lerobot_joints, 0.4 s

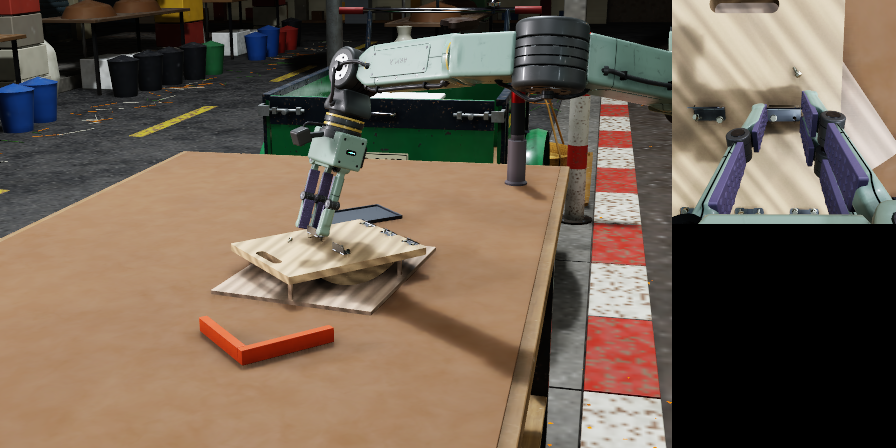R joints -56 104 98 94 96 80 -87, 812 146 71, 22 25 -94, 73 -68 -1, 31. Torso joints 610. Base. Camera 386 1511 483, 27 -92 -28, -96 -27 -2
{"j1.pos": -55.7, "j2.pos": 103.9, "j3.pos": 98.0, "j4.pos": 94.4, "j5.pos": 96.0, "j6.pos": 80.2, "j7.pos": -86.7, "grip.pos": 26, "t1.pos": 610.4, "forward.pos": 0.0, "left.pos": 0.0, "turn_left.pos": 0.0}

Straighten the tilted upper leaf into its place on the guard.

{"j1.pos": -55.7, "j2.pos": 103.9, "j3.pos": 98.0, "j4.pos": 94.4, "j5.pos": 96.0, "j6.pos": 80.2, "j7.pos": -86.7, "grip.pos": 20, "t1.pos": 610.4, "forward.pos": 0.0, "left.pos": 0.0, "turn_left.pos": 0.0}
